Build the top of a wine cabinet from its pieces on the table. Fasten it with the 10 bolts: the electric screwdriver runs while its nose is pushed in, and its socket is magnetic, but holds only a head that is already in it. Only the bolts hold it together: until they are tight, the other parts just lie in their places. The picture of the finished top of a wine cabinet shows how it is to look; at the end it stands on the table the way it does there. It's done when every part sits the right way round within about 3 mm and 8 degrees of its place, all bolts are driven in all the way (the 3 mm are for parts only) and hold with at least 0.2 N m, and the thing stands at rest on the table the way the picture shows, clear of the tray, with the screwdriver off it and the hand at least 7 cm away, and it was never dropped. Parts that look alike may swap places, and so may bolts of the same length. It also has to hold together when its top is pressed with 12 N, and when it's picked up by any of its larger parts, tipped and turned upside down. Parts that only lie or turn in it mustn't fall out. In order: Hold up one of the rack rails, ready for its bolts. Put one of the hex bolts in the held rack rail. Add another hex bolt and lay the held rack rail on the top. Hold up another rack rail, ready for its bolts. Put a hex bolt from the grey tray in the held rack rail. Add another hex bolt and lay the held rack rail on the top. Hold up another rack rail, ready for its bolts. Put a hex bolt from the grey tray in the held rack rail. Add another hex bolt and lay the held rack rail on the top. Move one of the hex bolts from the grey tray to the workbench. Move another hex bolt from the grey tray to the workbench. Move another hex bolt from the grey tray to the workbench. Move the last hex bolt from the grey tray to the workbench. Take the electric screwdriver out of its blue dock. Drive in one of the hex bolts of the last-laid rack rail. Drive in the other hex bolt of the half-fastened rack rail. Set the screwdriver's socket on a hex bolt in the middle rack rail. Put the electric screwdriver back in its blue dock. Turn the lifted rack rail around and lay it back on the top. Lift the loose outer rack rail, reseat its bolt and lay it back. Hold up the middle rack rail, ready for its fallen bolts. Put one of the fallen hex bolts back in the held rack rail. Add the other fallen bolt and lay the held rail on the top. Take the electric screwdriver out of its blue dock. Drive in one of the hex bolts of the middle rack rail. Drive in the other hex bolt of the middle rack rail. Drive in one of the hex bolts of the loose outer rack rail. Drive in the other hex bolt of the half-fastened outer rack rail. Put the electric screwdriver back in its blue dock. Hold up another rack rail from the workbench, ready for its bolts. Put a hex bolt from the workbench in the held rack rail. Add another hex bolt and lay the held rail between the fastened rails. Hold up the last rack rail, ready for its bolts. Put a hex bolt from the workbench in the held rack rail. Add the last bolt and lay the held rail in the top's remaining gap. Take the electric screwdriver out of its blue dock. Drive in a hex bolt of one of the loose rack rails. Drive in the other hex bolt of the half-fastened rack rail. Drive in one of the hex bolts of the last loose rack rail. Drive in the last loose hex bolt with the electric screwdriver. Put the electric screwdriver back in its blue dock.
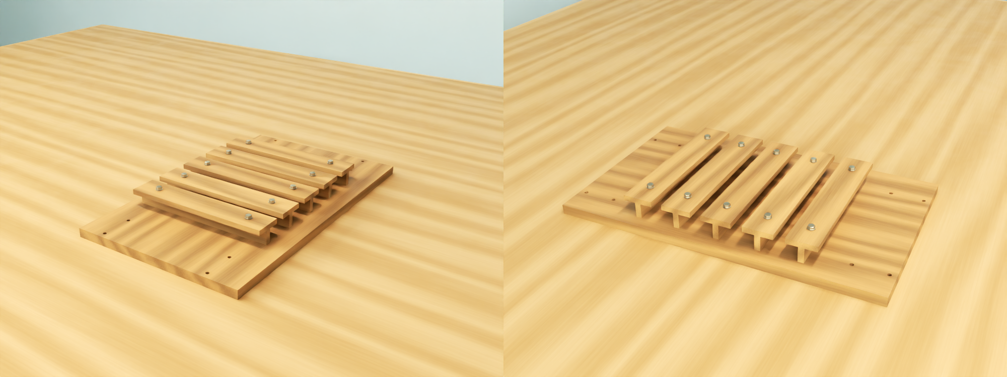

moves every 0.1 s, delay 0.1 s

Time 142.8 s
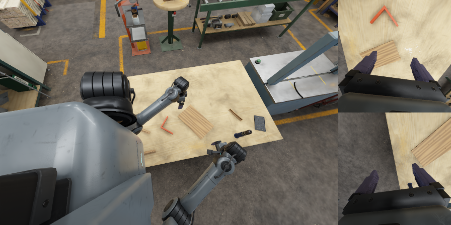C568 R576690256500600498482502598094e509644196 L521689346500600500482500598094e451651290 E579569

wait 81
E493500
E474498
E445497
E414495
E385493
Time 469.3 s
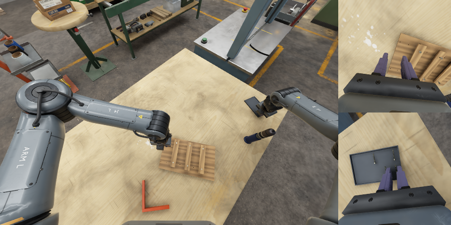C564 R658678334539590519541502409011e627575259 L491663278501600499600499491038e425565288 E500564

R499500501
hold
R500501500
R500502500
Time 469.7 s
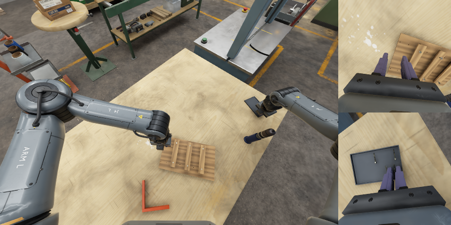C564 R658678335539590519541502409011e627575259 L491663278501600499600499491038e425565288 E500564

R499503500
R499503500
hold
R500501500
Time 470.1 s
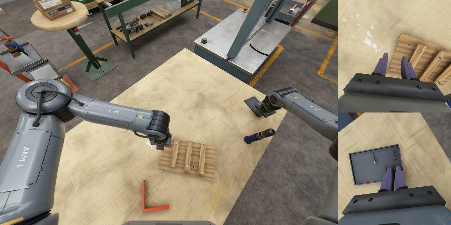C564 R658679335539590519541502409011e626575259 L491663278501600499600499491038e425565288 E500564

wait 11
R501501500
R501501500500500500489
hold
hold
hold
hold
hold
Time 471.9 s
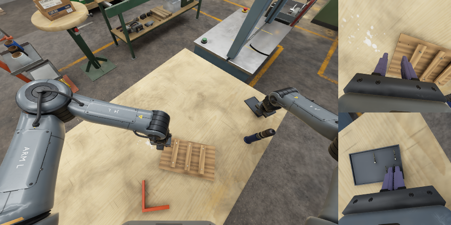C564 R658679335539590519541502409006e626576259 L491663278501600499600499491038e425565288 E500564

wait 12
R500500499
R500498500
R498493499
R495487498
R487485496
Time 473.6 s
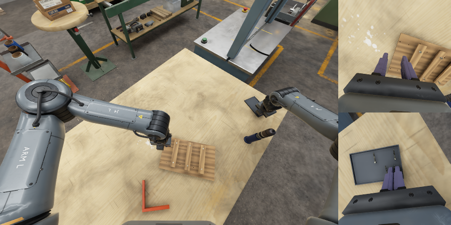C564 R658677334539590519541501409006e628574258 L491663278501600499600499491038e425565288 E500564

R476486493
R467490490
R459496487
R455499486e500495501
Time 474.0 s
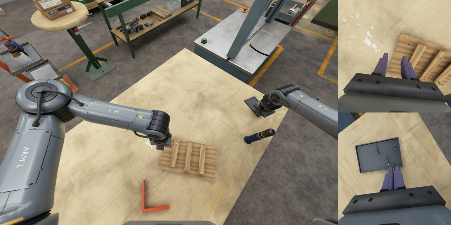C564 R646672331539590519541502409006e630570255 L491663278501600499600499491038e424565288 E500564

R454501486
R455501486
R455501485
R455501485
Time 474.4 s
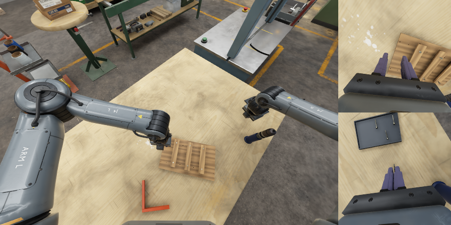C565 R623671325539590519541502409006e626569258 L489662279501600499600499491038e422564289 E500564

R454501486
R454500486e485499516
R455500486
R458502488e481497519
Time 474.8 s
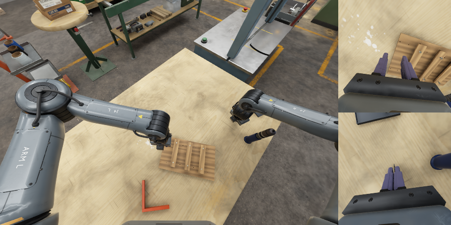C564 R605671318539590519541502409006e623569263 L491662278501600499600499491038e425563288 E500564

R463505488e479496520 Le499503500
R470507490
R481512493
R491514496
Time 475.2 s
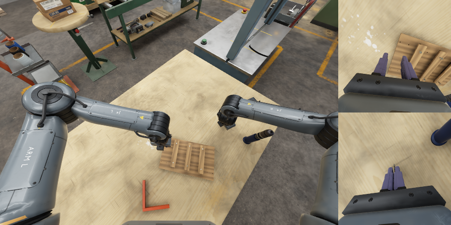C564 R588676310539590519539502408006e612573266 L488665276501600499599499489038e422566288 E500564

R497514499
R500511500
R500506501
R500503500
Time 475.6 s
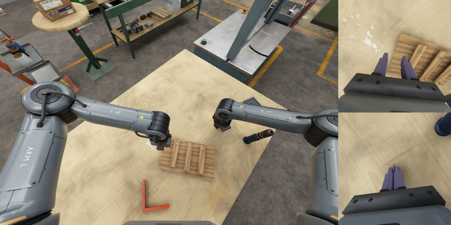C564 R587682309539590518539502408006e610575267 L488665276501600499599499489038e422566288 E500564

hold
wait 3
R500501500500500500514
R500501500500500500508
hold
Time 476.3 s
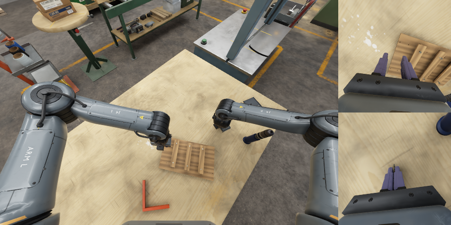C564 R586682309539590519539502408006e610575267 L488665276501600499599499489038e422566288 E500564

hold
hold
R501499498
R501496501
